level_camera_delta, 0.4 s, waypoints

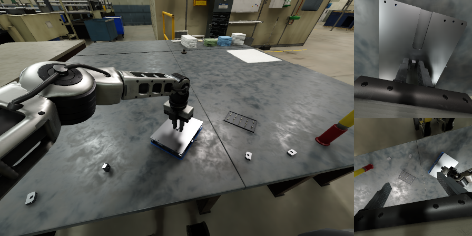R 265 -5 266, 0 100 -1, -98 0 -18, 110. L 5 402 379, 0 100 0, 85 0 -53, 22. Base. Head -10 42. Camera 452, 0 67 74, 100 0 0

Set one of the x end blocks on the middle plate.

L484461493500500500501 B500500500
